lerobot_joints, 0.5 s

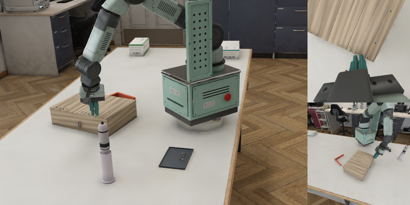R joints -84 50 -5 102 -26 37 129, 147 419 111, 31 -15 -94, -44 -90 0, 6. Camera -1368 1002 772, 81 -46 -37, -51 -86 -5
{"j1.pos": -84.4, "j2.pos": 49.6, "j3.pos": -5.0, "j4.pos": 102.4, "j5.pos": -25.7, "j6.pos": 36.7, "j7.pos": 129.2, "grip.pos": 6}

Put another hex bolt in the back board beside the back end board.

{"j1.pos": -85.0, "j2.pos": 50.3, "j3.pos": -5.7, "j4.pos": 102.6, "j5.pos": -26.0, "j6.pos": 35.5, "j7.pos": 130.0, "grip.pos": 0}
